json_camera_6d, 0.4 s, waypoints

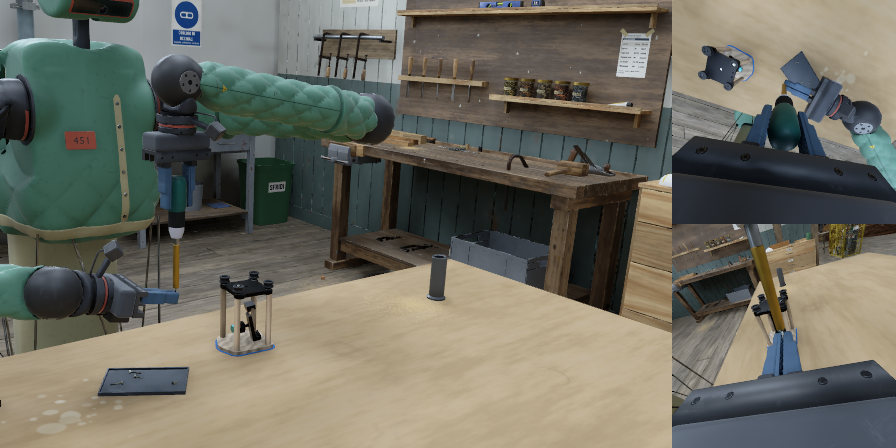R -302 132 1223, 73 10 67, 64 22 -73, 2. L -281 -41 1187, -7 97 24, -67 14 -73, 34. Camera 1344, 5 -97 -24
{"right": {"position": [-0.302, 0.132, 1.223], "rotation": [0.222, -0.970, -0.096, 0.641, 0.220, -0.735], "gripper": 0.002}, "left": {"position": [-0.281, -0.041, 1.187], "rotation": [0.740, 0.211, -0.639, -0.669, 0.136, -0.730], "gripper": 0.034}}

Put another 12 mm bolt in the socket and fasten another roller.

{"right": {"position": [-0.303, 0.131, 1.222], "rotation": [0.222, -0.970, -0.098, 0.642, 0.221, -0.734], "gripper": 0.000}, "left": {"position": [-0.286, -0.042, 1.188], "rotation": [0.385, 0.248, -0.889, -0.921, 0.042, -0.387], "gripper": 0.024}}
